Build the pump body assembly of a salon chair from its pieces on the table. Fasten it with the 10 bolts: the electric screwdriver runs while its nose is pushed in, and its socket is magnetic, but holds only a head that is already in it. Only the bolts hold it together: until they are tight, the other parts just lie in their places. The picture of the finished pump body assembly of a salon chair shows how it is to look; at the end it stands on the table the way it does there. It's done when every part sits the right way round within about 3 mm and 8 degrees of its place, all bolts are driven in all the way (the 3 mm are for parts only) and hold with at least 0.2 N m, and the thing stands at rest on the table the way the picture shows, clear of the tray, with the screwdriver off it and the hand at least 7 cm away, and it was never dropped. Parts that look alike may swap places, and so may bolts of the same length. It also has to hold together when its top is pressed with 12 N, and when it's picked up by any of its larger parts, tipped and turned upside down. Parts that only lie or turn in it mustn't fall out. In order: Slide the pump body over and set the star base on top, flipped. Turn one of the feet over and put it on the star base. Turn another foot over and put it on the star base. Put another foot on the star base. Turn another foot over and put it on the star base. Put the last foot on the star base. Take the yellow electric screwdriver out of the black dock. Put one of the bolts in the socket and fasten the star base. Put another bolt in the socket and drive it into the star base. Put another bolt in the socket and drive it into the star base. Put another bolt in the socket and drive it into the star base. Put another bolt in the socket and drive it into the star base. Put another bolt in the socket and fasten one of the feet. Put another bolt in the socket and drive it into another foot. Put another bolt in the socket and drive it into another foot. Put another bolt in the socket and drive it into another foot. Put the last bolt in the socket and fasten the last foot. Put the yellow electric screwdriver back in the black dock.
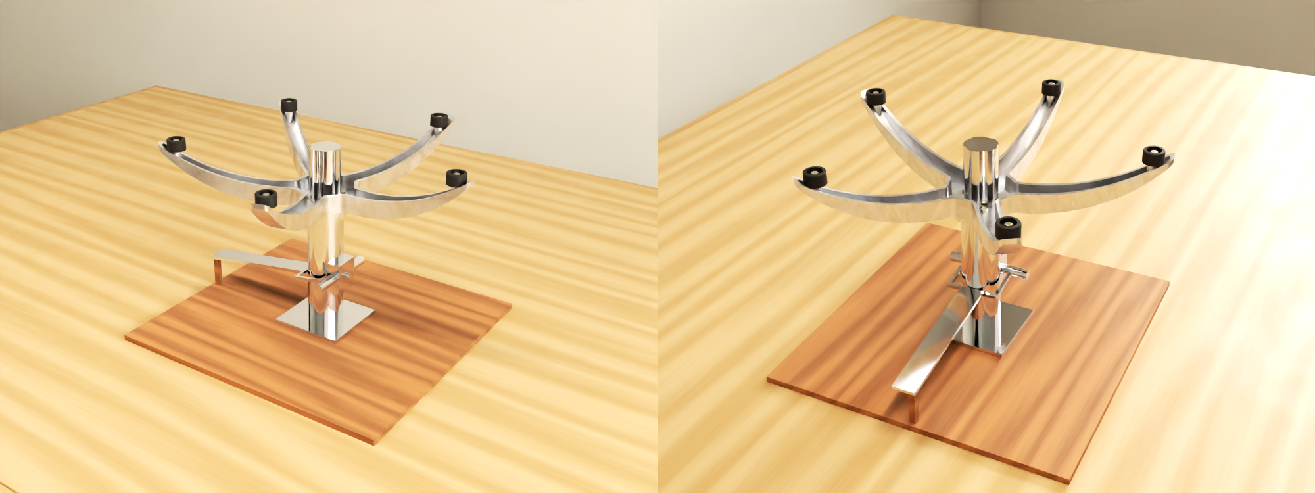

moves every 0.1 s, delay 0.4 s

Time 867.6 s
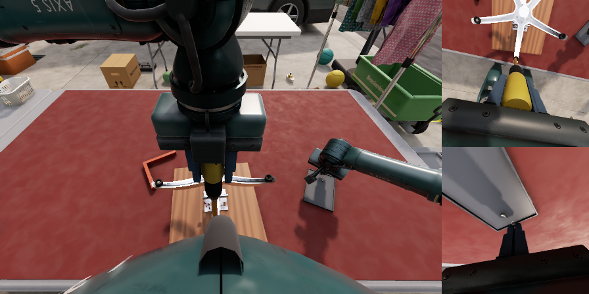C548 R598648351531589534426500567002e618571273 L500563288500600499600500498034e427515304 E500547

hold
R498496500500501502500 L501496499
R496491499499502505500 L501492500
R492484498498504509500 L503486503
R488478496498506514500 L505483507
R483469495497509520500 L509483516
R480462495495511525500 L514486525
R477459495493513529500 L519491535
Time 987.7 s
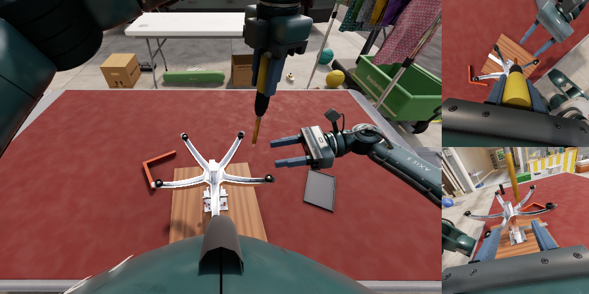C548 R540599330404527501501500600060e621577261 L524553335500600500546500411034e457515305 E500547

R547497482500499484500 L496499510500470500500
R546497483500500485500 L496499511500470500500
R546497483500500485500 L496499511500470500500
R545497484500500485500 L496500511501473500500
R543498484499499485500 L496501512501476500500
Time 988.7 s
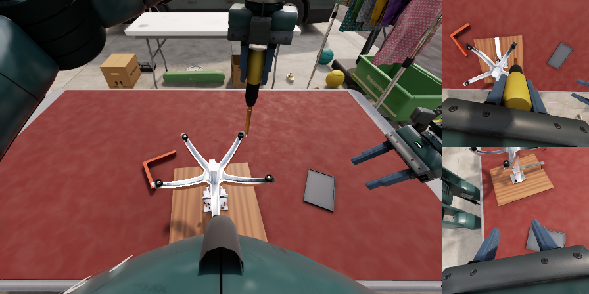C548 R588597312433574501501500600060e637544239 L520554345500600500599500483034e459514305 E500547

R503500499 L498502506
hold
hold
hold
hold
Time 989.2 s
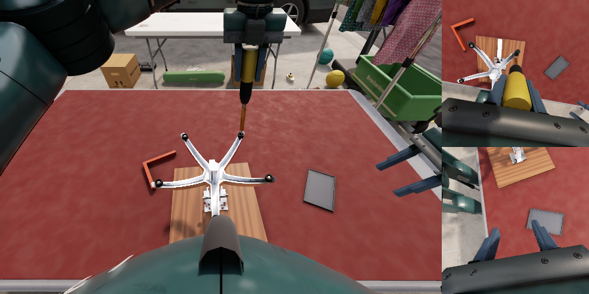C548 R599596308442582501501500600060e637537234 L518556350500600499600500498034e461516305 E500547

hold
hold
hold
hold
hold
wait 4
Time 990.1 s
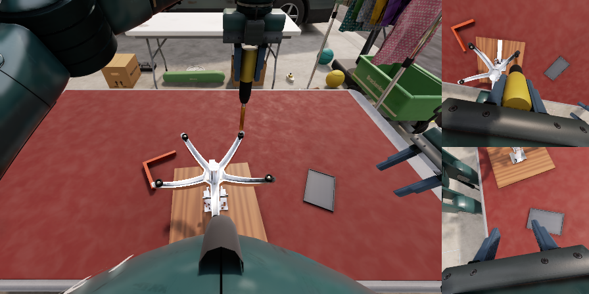C548 R599596308442582500501500600060e637537234 L518557351500600499600500498034e461516305 E500547

hold
hold
hold
hold
hold
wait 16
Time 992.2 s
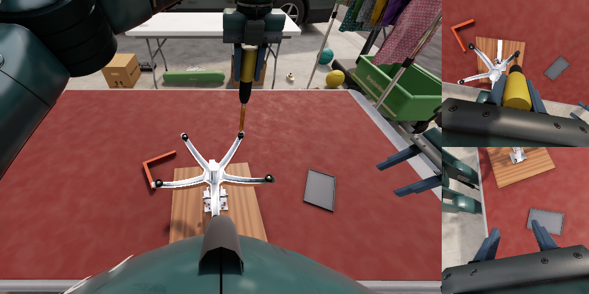C548 R599596308442582500501500600060e637537234 L518557351500600499600500498034e461516305 E500547

hold
hold
hold
hold
hold
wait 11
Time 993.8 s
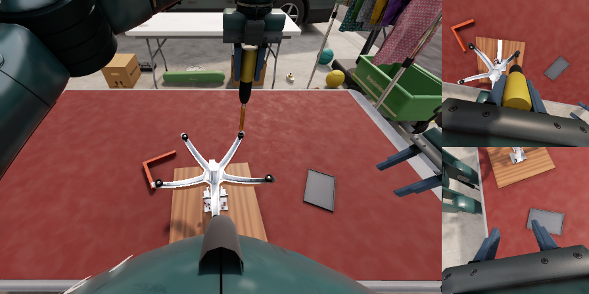C548 R599596308442582500501500600060e637537234 L518557351500600499600500498034e461516305 E500547

hold
hold
hold
hold
hold
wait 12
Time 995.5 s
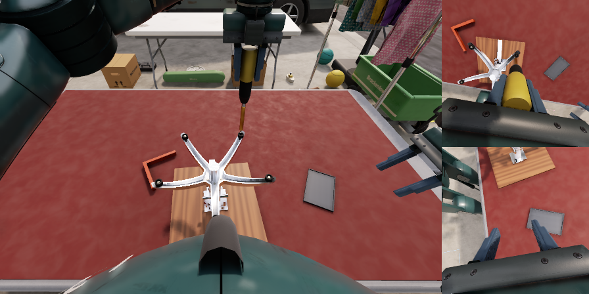C548 R599596308442582500501500600060e637537234 L518557351500600499600500498034e461516305 E500547

hold
hold
hold
hold
hold
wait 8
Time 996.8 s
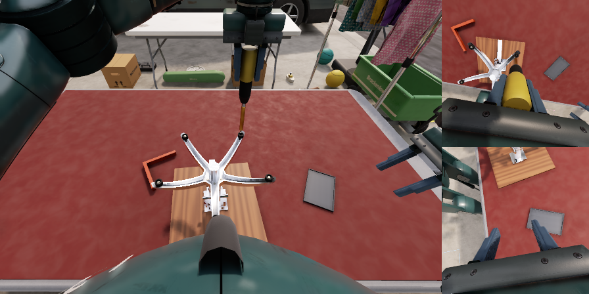C548 R599596308442582500501500600060e637537234 L518557351500600499600500498034e461516305 E500547

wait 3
L500500502
L500502503
L500504504
L501505505
L501504504
L501504502
L500503500
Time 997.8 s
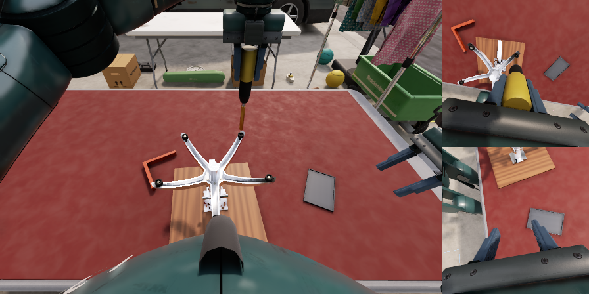C548 R599596308442582500501500600060e637537234 L518557352500600499600500498034e462517305 E500547

hold
hold
hold
hold
hold
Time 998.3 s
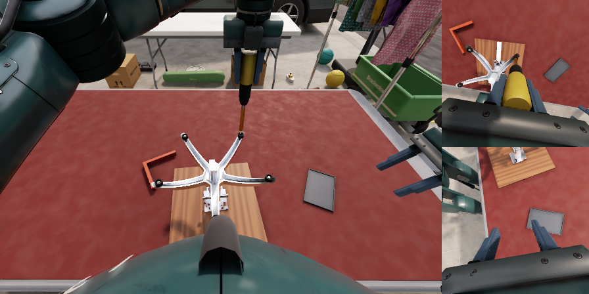C548 R599596308442582500501500600060e637537234 L518560353500600499600500498034e463518305 E500547

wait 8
L500500499
hold
L500501499
L501502499
L501503500
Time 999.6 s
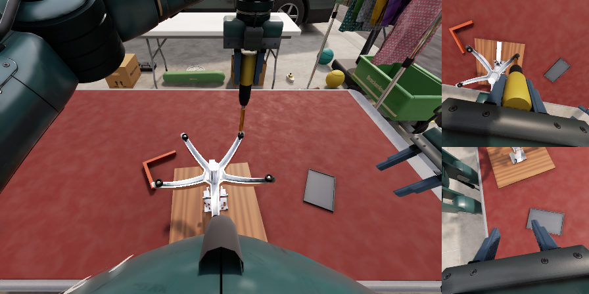C548 R599596308442582500501500600060e637537234 L518560353500600499600500498034e463518305 E500547

L500503500
L500499500
L500498499
hold
hold
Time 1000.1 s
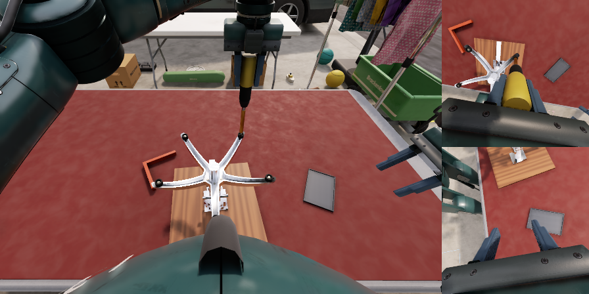C548 R599596308442582500501500600060e637537234 L518561353500600499600500498034e462519305 E500547

hold
hold
hold
hold
hold
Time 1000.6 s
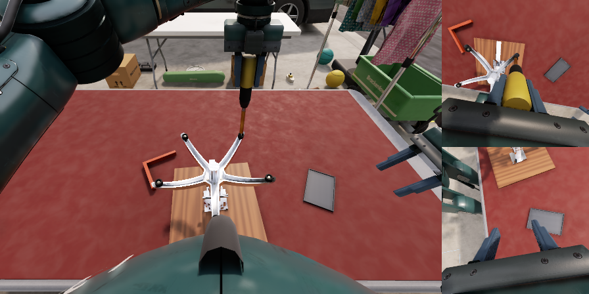C548 R599596308442582500501500600060e637537234 L518561353500600499600500498034e462519306 E500547

hold
hold
hold
hold
L501497499
hold
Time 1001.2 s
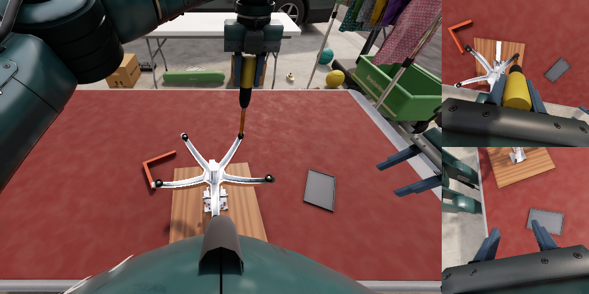C548 R599596308442582500501500600060e637537234 L518561353500600499600500498034e462519305 E500547

L501497499
L500499500
L500501500
L500502500
L499502501
hold
L500500500
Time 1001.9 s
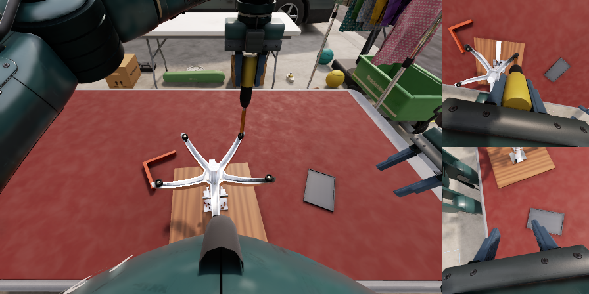C548 R599596308442582500501500600060e637537234 L519561353500600499600500498034e462519305 E500547

L500498499
L499498499
hold
L501499501
hold
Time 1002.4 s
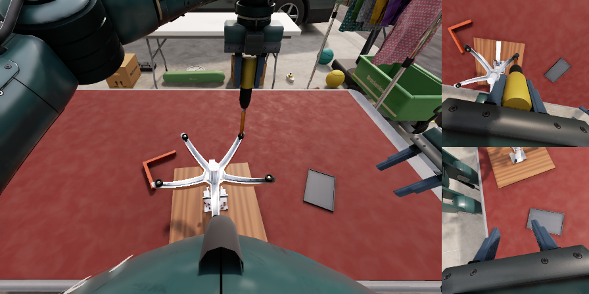C548 R599596308442582500501500600060e637537234 L518562353500600499600500498034e462519305 E500547

L501500500
hold
L499500500
hold
hold
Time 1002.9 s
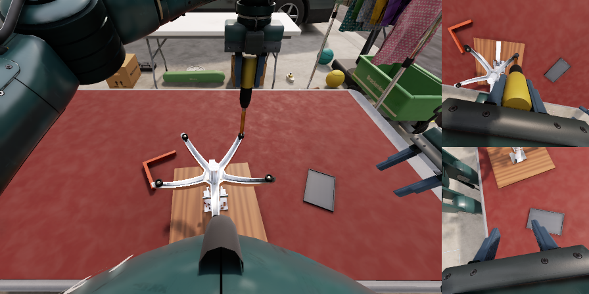C548 R599596308442582500501500600060e637537234 L519561353500600499600500498034e462519305 E500547

hold
hold
hold
hold
L500500500
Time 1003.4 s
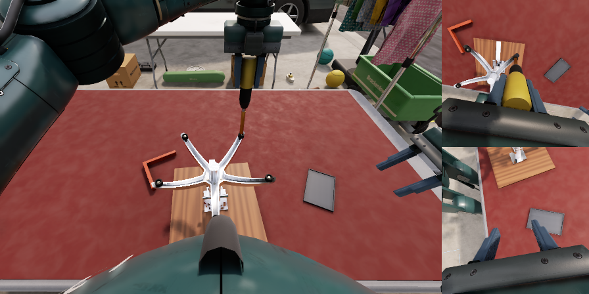C548 R599596308442582500501500600060e637537234 L518562353500600499600500498034e462519306 E500547

L500501501
L500501502
L500502501
L500502500
L499503500
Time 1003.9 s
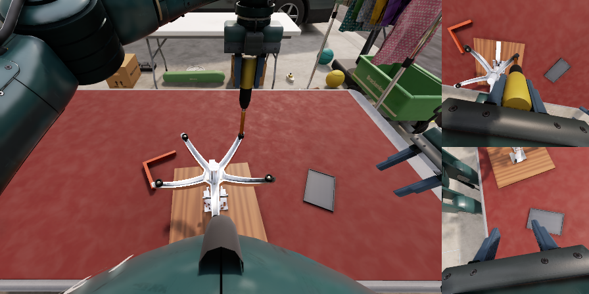C548 R599596308442582500501500600060e637537234 L518562353500600499600500498034e462519306 E500547

L500499500
hold
hold
hold
hold
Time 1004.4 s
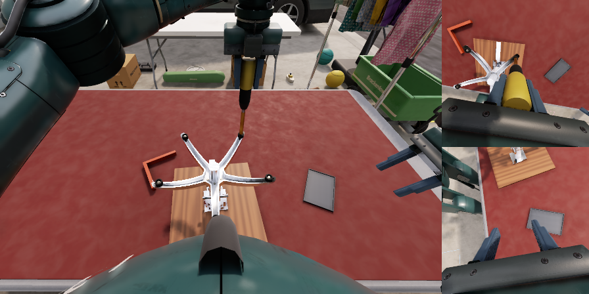C548 R599596308442582501501500600060e637537235 L518563354500600499600500498034e462520306 E500547

hold
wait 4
L500500501
L500500502
L500500503
L501501502
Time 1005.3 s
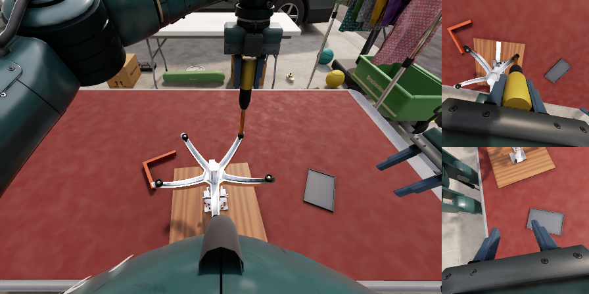C548 R599596308442582500501500600060e637537234 L518563353500600499600500498034e462520306 E500547

hold
L500500501
L500500500
L499500499
L499500497
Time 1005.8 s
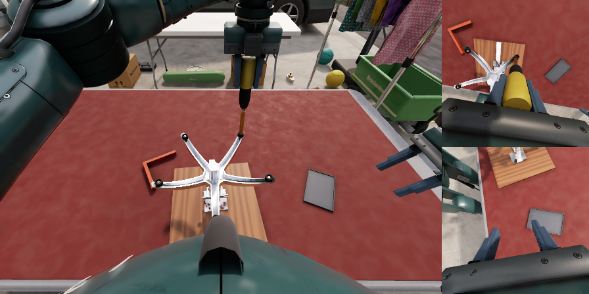C548 R599596308442582501501500600060e637537234 L518563354500600499600500498034e464520305 E500547

L498500497
L498499497
L498499497
hold
hold
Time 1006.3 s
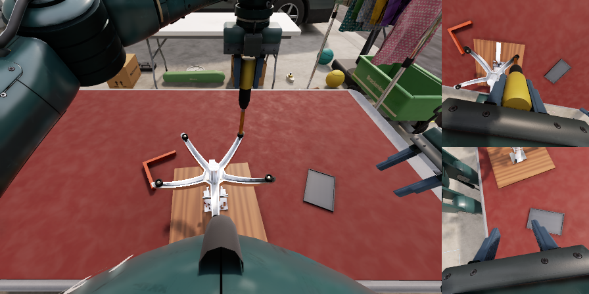C548 R599596308442582500501500600060e637537234 L518563354500600500600500498034e462520306 E500547

hold
hold
hold
hold
hold
hold
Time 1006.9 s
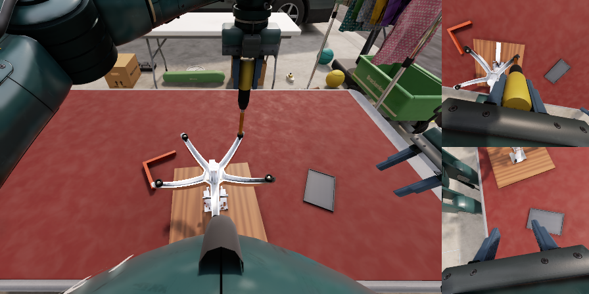C548 R599596308442582500501500600060e637537234 L518563353501600501600499498034e460519306 E500547

hold
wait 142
L500501500
L501503502
L501505502
hold
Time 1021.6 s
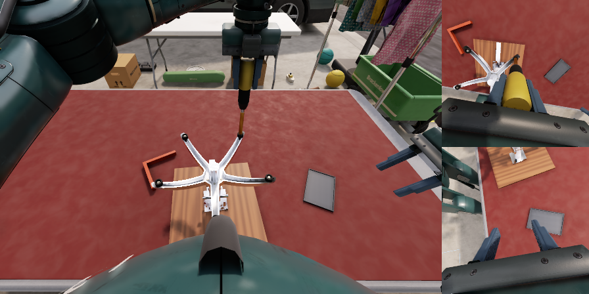C548 R599596308442582500501500600060e637537234 L518563353501600501600499498034e460519306 E500547

L500504500
hold
hold
hold
L500504500
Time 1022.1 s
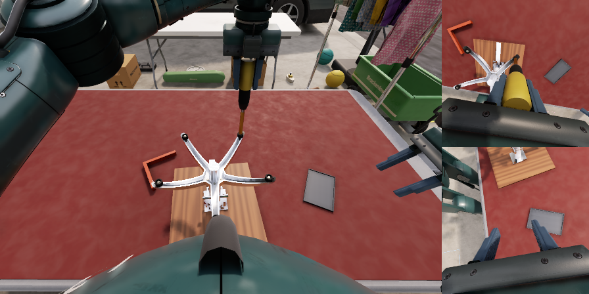C548 R599596308442582501501500600060e637537234 L518563354500600500600500498034e462520306 E500547

hold
hold
L500504500
hold
hold
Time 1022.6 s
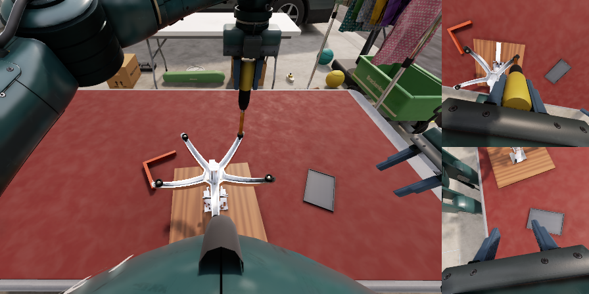C548 R599596308442582501501500600060e637537234 L518564354500600500600500498034e462520306 E500547

L500504500
hold
hold
L500504500
hold
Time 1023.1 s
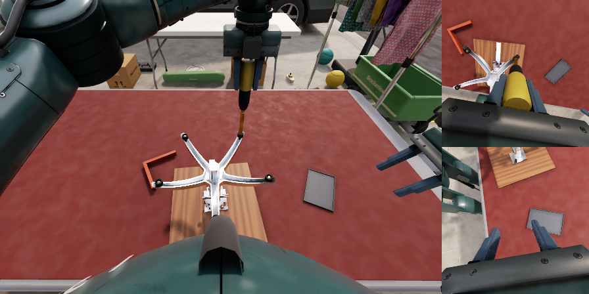C548 R599596308442582501501500600060e637537234 L518564354500600500600500498034e462520306 E500547

hold
L500504500
hold
hold
L500504500
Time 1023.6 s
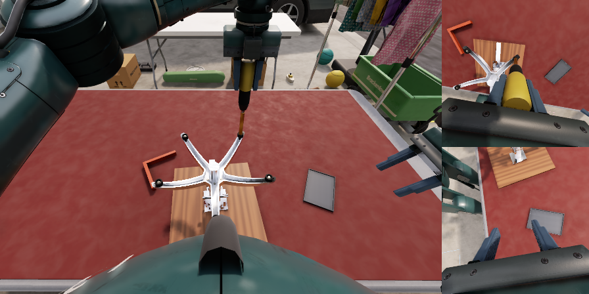C548 R599596308442582501501500600060e637537234 L518564354500600500600500498034e461520306 E500547

hold
L500504500
hold
L500504500
hold
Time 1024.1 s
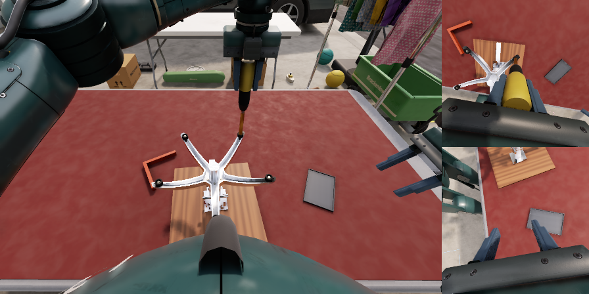C548 R599596308442582501501500600060e637537234 L518564354500600500600500498034e461520306 E500547

L500505500
hold
hold
hold
hold
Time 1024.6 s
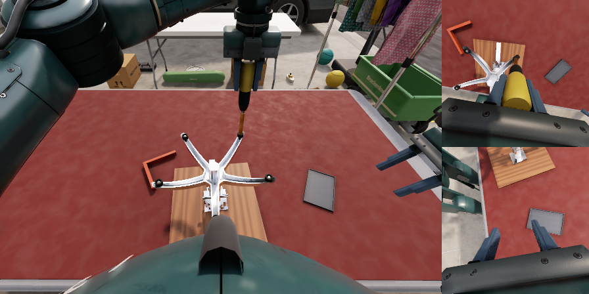C548 R599596308442582501501500600060e637537234 L518564354500600500600500498034e461520306 E500547

hold
hold
L500504500
hold
L500505500
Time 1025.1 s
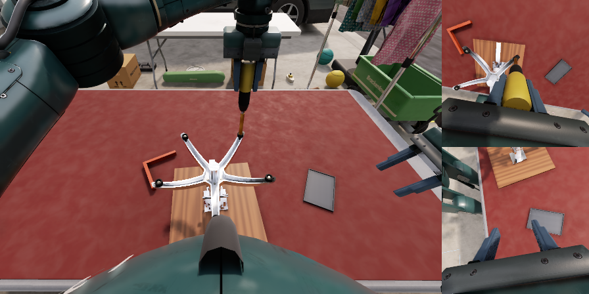C548 R599596308442582501501500600060e637537234 L518565354500600500600500498034e461521306 E500547

hold
hold
hold
hold
hold
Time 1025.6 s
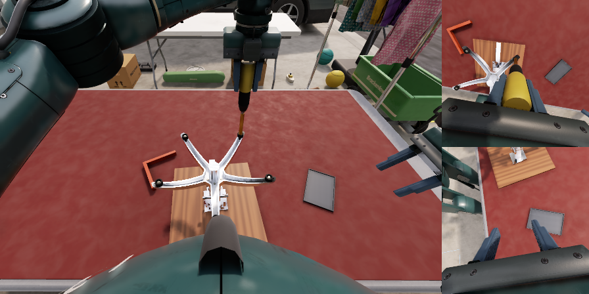C548 R599596308442582501501500600060e637537235 L518565354500600500600500498034e461521306 E500547

hold
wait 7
Le501507502
hold
hold
hold
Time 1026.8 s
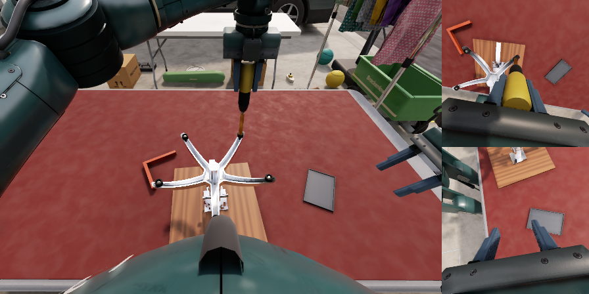C548 R599596308442582501501500600060e637537235 L518565354500600500600500498034e461521306 E500547

hold
hold
hold
hold
hold
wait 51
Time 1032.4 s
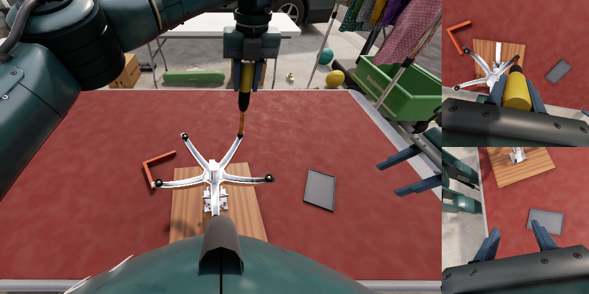C548 R599596308442582501501500600060e637537234 L518565354500600500600500498034e461522307 E500547

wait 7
L500503501
L500501501
L501498501
L501497501
L501496500
L500495500
hold
hold
hold
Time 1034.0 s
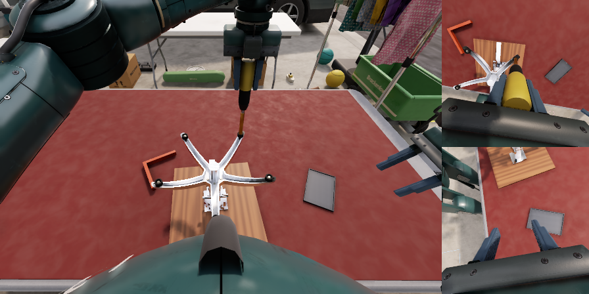C548 R599596308442582500501500600060e637537234 L518564354500600499600500498034e462521306 E500547

hold
hold
hold
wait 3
L500498499
L500496499
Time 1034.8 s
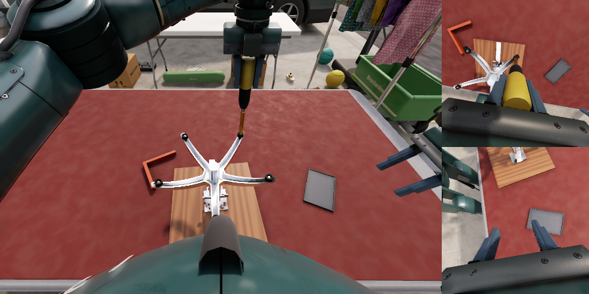C548 R599596308442582500501500600060e637537234 L518563354500600499600500498034e462521306 E500547

L500492499
L499487499
L497483499
L491481497
L483482495
L473486492
L465491490
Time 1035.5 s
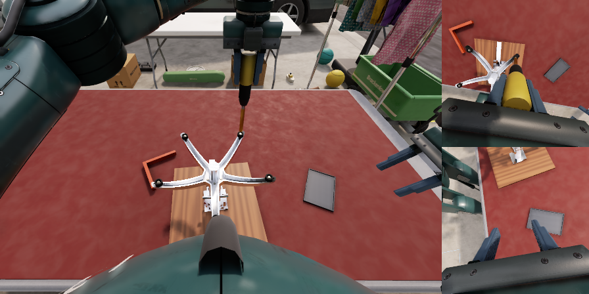C548 R599596308442582500501500600060e637537234 L518559354500600499600500498034e463520305 E500547

L457496487
L452500485
L449502485
L448502486
L449502486e450498485
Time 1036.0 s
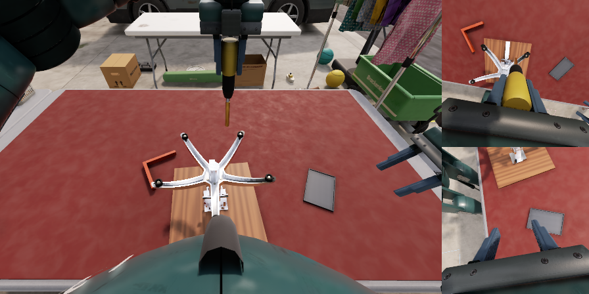C548 R599596308442582500501500600060e637537234 L505552350500600500600500498034e450515306 E500547

L450504485e452495481
L449504484
L449504483
L448503483
L449503483
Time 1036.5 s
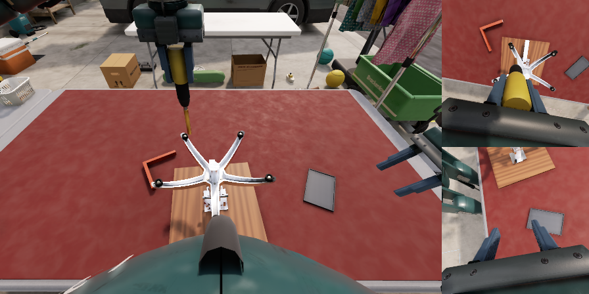C548 R599596308442582500501500600060e637537234 L478554342500600500600500498034e421516302 E500547

L449503484
L450504485
L451504485e469508468
L451503484
L451504483
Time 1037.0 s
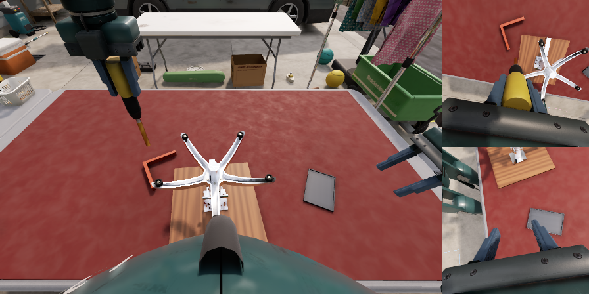C548 R599596308442582500501500600060e637537234 L451556334500600500600500498034e397519290 E500547

L450505484
L450506484
L450505484
L450506484
L450506484
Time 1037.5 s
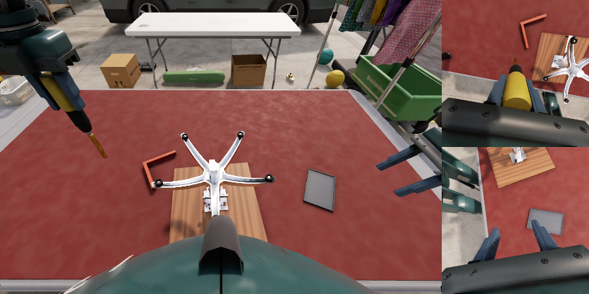C548 R599596308442582501501500600060e637537234 L425559326500600500600500498034e380525273 E500547

L449507484
L448508484
L450508484
L450507484
L450507484
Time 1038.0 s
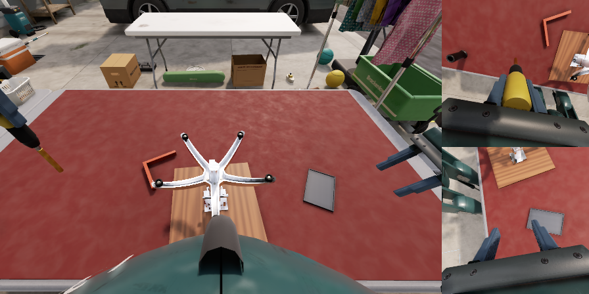C548 R599596308442582500501500600060e637537234 L399562317500600499600500498034e371532255 E500547

L450508483
L450508483
L450509484
L449509485
L449509485
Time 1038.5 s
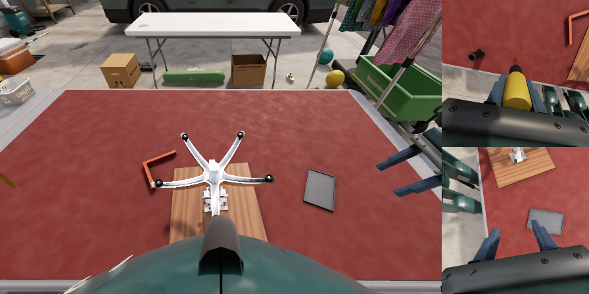C548 R599596308442582500501500600060e637537234 L372567309500600499600500498034e368537240 E500547

L451507485
L456506486
L462508489
L468511492
L476512495
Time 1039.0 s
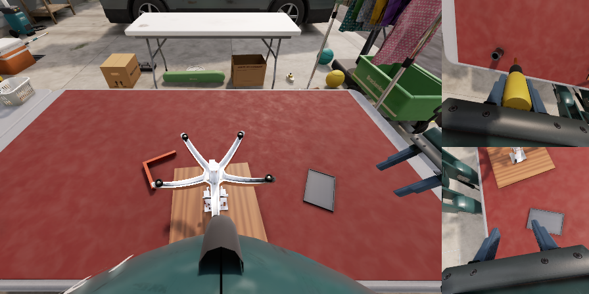C548 R599596308442582501501500600060e637537234 L345572301501600499600499498034e368540233 E500547

L485511497
L494508498
L499505499
hold
hold
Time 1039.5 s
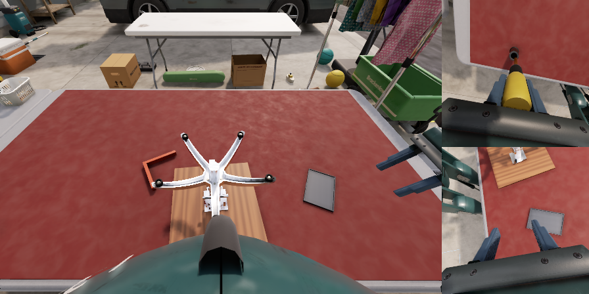C548 R599596308442582500501500600060e637537234 L327578296500600499600500498034e368539234 E500547

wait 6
L500499500
hold
hold
hold
hold
hold
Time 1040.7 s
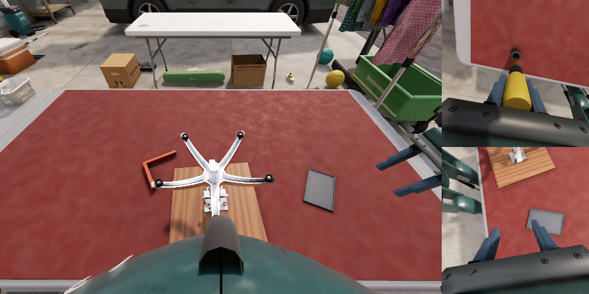C548 R599596308442582500501500600060e637537234 L326580295500600500600500498034e368539234 E500547

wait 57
L500500500
L500503501
L500509501
L500516502
L500522501
L500526501
L500527500
L501529500
L501528500
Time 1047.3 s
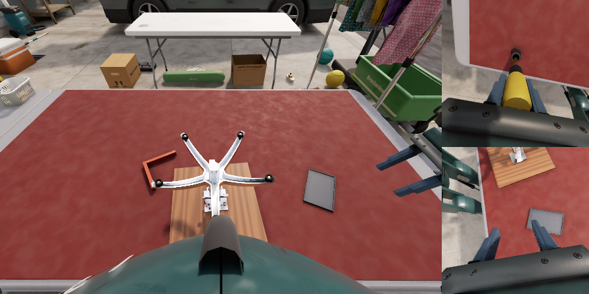C548 R599596308442582500501500600060e637537234 L326584296500600500600500498034e368540234 E500547

L500525499
L500521499
L501518500
L501516500
L502513500
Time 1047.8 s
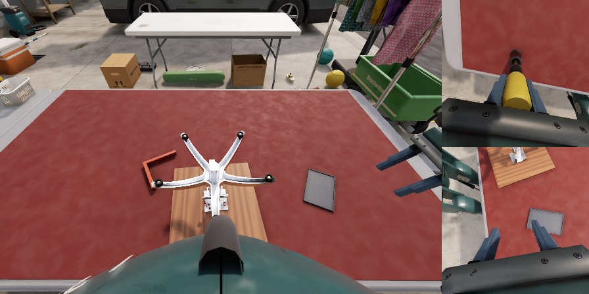C548 R599596308442582500501500600060e637537234 L327599296500600499600500498034e368540233 E500547

L501510499
L501508500
L501505501
L501503501
L502502500
